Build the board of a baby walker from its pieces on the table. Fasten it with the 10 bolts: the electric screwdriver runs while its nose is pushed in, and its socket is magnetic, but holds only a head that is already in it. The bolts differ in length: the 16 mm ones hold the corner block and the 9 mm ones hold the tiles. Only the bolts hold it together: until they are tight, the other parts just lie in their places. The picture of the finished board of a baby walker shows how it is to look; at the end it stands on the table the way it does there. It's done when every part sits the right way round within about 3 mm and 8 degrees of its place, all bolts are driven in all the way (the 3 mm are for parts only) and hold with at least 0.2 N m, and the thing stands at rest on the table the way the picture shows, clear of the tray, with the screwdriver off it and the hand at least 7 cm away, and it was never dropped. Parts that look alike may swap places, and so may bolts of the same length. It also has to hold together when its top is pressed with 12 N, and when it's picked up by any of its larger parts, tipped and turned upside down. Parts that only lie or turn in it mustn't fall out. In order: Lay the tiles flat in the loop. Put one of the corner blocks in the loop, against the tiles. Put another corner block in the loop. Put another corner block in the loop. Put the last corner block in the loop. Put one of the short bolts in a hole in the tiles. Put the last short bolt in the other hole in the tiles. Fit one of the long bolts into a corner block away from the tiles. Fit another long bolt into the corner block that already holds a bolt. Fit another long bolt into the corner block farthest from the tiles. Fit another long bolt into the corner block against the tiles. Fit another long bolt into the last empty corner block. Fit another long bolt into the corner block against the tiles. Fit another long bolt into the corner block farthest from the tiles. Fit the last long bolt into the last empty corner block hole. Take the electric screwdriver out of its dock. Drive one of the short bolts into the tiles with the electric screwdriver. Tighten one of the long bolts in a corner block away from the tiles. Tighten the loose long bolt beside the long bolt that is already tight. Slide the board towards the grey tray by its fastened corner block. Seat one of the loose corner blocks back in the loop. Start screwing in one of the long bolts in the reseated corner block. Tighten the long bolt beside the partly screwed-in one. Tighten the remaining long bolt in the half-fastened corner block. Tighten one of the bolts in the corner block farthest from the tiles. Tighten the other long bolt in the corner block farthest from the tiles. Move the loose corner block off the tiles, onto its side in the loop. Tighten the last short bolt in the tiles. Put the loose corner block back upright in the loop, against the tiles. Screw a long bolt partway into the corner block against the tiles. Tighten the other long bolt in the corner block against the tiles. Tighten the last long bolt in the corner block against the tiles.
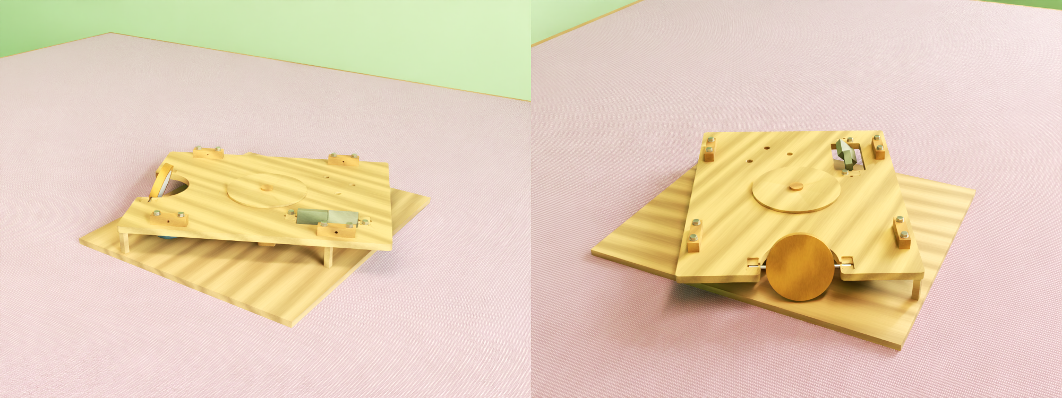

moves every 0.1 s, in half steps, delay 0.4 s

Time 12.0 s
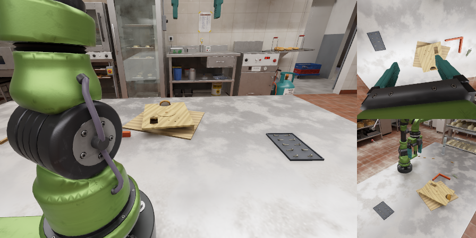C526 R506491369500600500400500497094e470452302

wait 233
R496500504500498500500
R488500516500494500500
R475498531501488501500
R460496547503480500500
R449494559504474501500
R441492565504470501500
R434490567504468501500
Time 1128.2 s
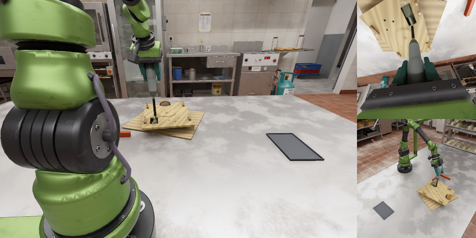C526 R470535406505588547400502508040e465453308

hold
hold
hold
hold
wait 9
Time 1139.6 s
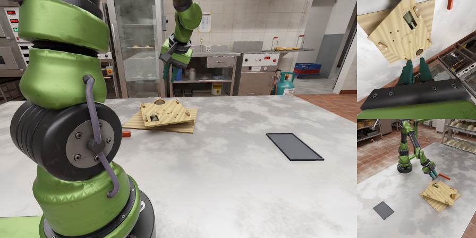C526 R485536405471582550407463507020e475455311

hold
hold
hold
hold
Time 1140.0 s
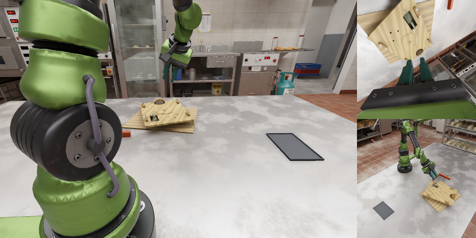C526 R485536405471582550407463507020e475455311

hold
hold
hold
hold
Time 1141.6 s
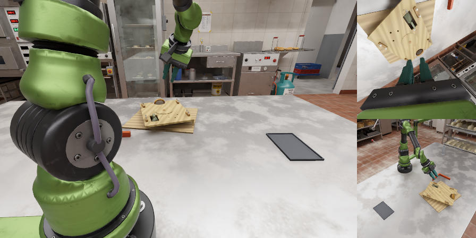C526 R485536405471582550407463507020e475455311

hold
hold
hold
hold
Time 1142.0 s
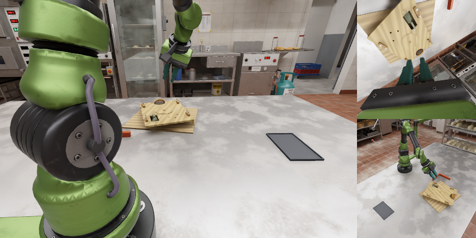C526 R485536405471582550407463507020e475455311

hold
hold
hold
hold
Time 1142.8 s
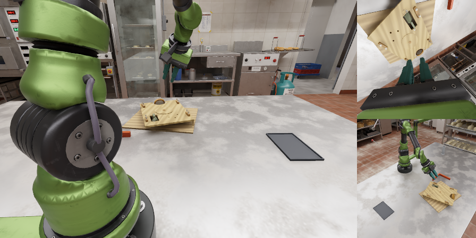C526 R485536405471582550407463507020e475455311

hold
hold
hold
hold
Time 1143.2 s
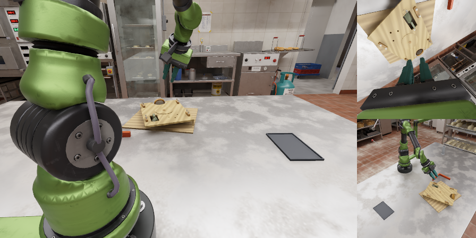C526 R485536405471582550407463507020e475455311

hold
hold
hold
hold
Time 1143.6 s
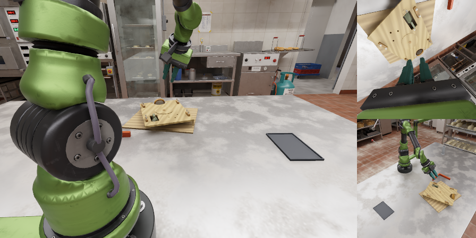C526 R485536405471582550407463507020e475455311

hold
hold
hold
hold
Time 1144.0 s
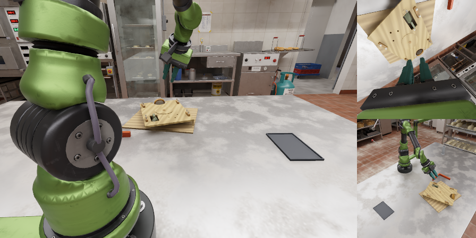C526 R485536405471582550407463507020e475455311

hold
hold
hold
hold
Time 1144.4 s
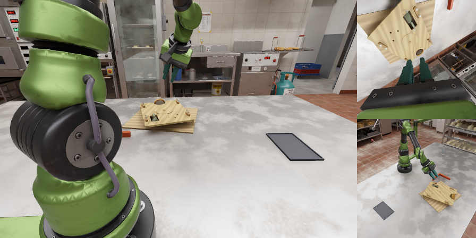C526 R485536405471582550407463507020e475455311

hold
hold
hold
hold
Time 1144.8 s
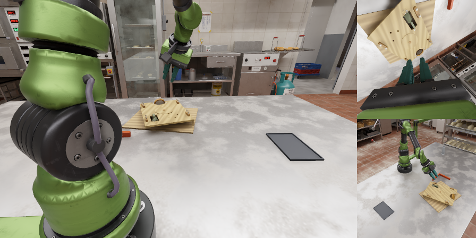C526 R485536405471582550407463507020e475455311

hold
hold
hold
hold
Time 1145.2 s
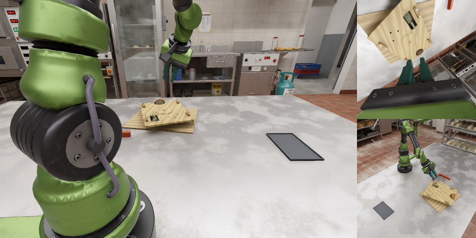C526 R485536405471582550407463507020e475455311

hold
hold
hold
hold
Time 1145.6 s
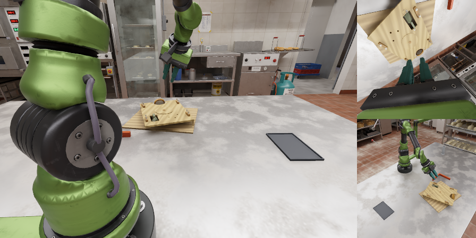C526 R485536405471582550407463507020e475455311

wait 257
R500498500
R500492500
R503486506496500496491
R509478517487498491500
R518476530477494484500
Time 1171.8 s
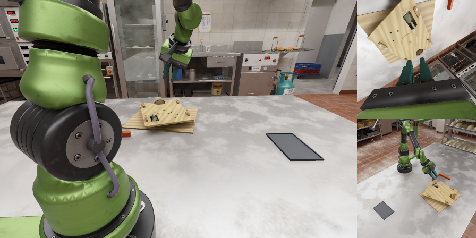C526 R485536405471582550407463507020e475455311

R529476543468488476500
R539478546466478469500
R542482541470466467500
R540488528479454470500
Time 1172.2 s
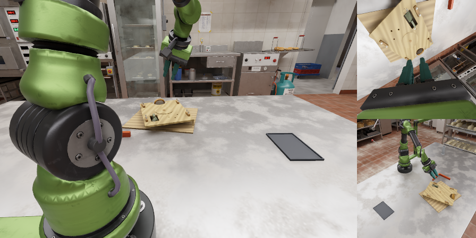C526 R486533406473585546406466508020e475455313

R535492515487444475500
R529498504495438482500
R524506495497436486500
R516512488498434487500
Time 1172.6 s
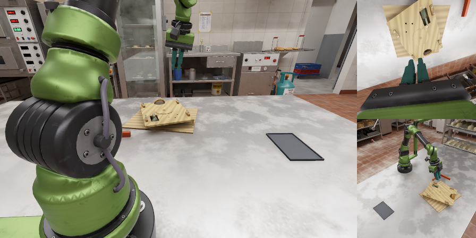C526 R493528415487597522401487498011e478463329

R512516484501432490500
R512518481500432492500
R509522481500434492500
R506526481500436492500
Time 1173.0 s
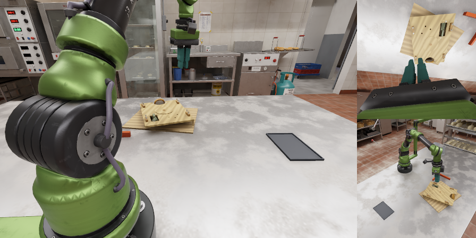C526 R500528417494599512410500456011e481468335

R506530481498436493500
R508532480498436493500
R508536480497436494500
R508540480497436494500
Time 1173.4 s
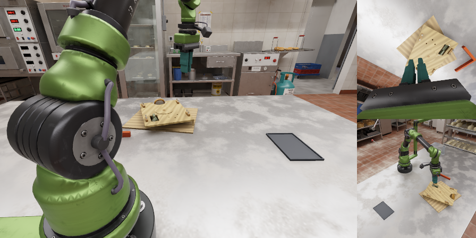C526 R502532413496600509442505419011e483467333

R506548481497436494500
R506560484497434494500
R508574485496434496500
R505580488497438497500
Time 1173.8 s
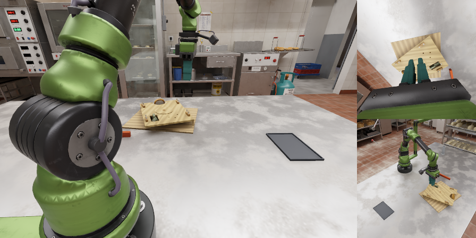C526 R503539409497600506486506401011e485466331

R504580490497444497500
R502568491497454497500
R501548493499470499500
R501528496499482499500
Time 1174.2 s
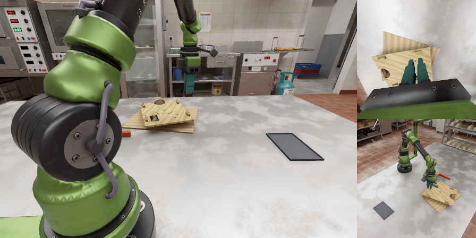C526 R505551405499600503534503406011e489468332

R501512499
hold
hold
hold
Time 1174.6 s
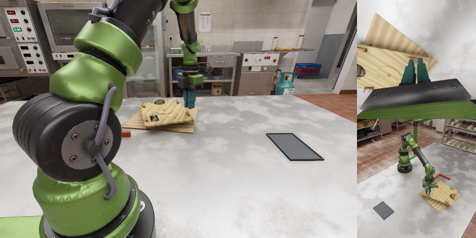C526 R505566403500600500563501423011e493473335

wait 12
R500502500
hold
R500502500
R501502501
hold
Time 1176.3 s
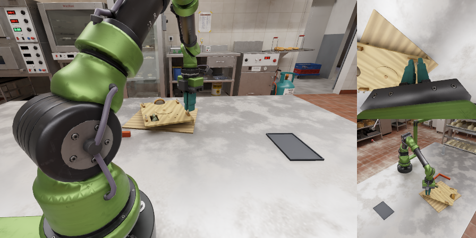C526 R505567403500600500566500425011e493473335

hold
hold
hold
hold
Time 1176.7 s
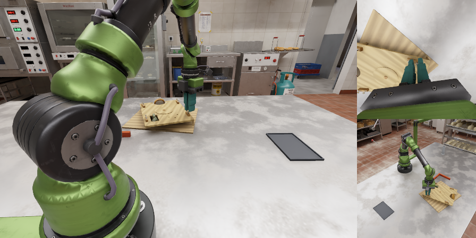C526 R506567403500600500566500425011e493473336

hold
R500502500
R500504500
R500508497
R500510497
R500510500500502500500
R500506500
R500504500
hold
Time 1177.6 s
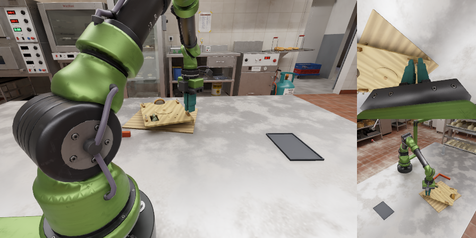C526 R506568403500600500566500425011e493474336

hold
hold
hold
hold
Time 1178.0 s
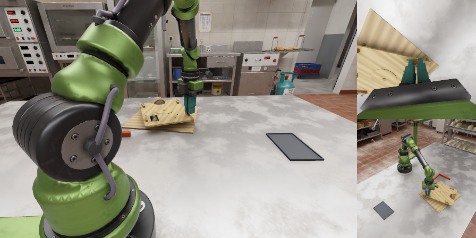C526 R506570403500600500565500424011e494474336

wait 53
R500500500500500500496
hold
hold
hold
R500500500500504500500
R501500501500520500497
R503500500500540500500
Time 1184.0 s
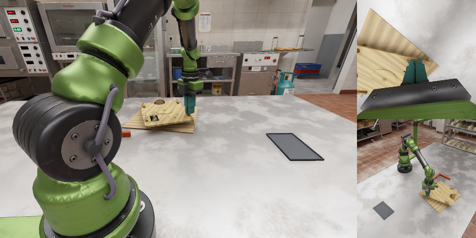C526 R506570403500600500565500424007e494474336

R501500499501560499500
R501500499501576499507
R500500497501584499500
R500500497500584500500
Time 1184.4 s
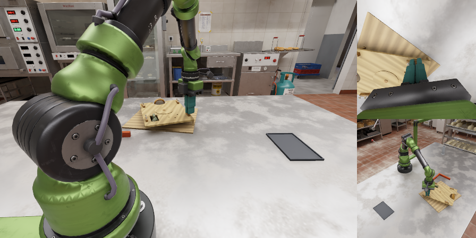C526 R506570403500600500557500418006e493474336

R500500497500584500500
R500500497500584500500
R500500497501584499500
R500502497501584499500
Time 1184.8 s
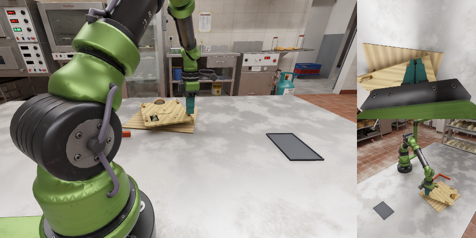C526 R506570402501600500505500400006e490473337

R498502496500584500500
R498500496500584500500
R498500496500584500500
R497500497500582500500
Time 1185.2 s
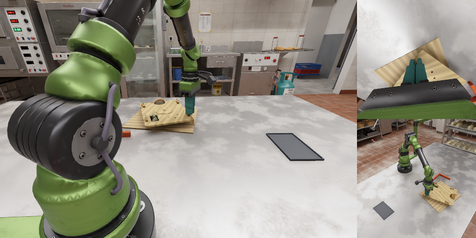C526 R506570402501600500447500415006e486472338

R497500497500582500500
R496500499499584499500
R496500499500584500500
R496500499500584500500
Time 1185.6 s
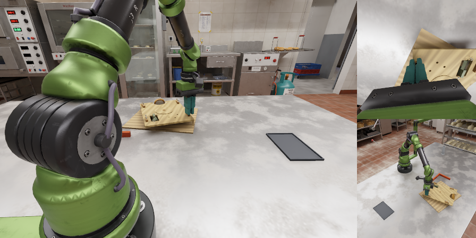C526 R505570401500600500407500462006e482471339

R497500500500584500500
R497500500499584501500
R499500501499584501500
R497500503500584500500
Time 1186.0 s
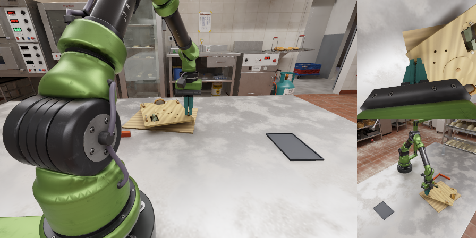C526 R504570401501600501403500522006e477471340

R499500504500584500500
R499500504500582500500
R500500506500582500500
R500502506501578499500
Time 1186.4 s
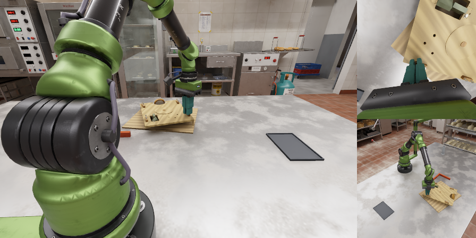C526 R504570401500600500434500575006e473472342

R500502503501564499500
R501502501500544500500
R501500501500522500500
hold
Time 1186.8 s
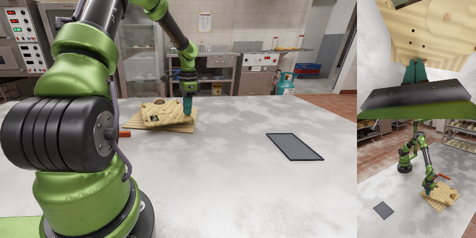C526 R503570402500600500489500599006e469474345

hold
hold
hold
hold
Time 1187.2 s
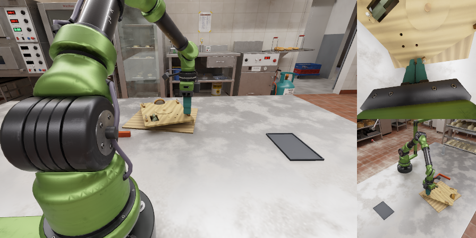C526 R503570402500600500516500599006e466475346

hold
hold
hold
hold
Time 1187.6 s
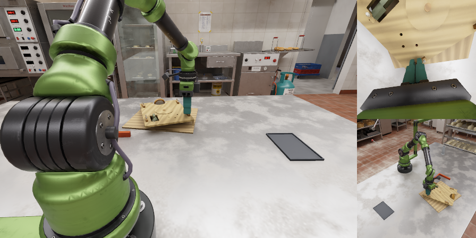C526 R503570402500600500516500599006e466475346

hold
hold
hold
hold
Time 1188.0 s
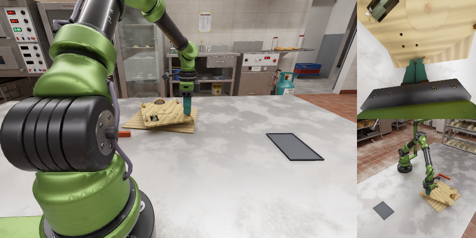C526 R503570402500600500516500599006e466475346

R500500500500500500515
R500500500500500500505
hold
hold
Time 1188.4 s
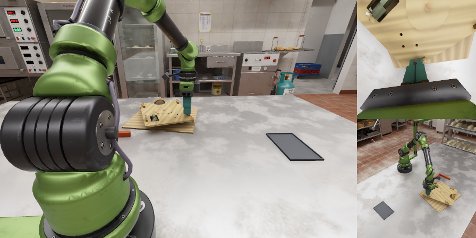C526 R503570402500600500516500599006e466475346

R500500503
hold
hold
R499500499500486500500
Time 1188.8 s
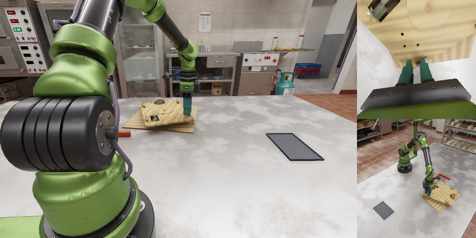C526 R503570402500600500516500599017e466475346

R499498499500468500500
R500498497500446500500
R501500496500428500500
R501500496500420500500
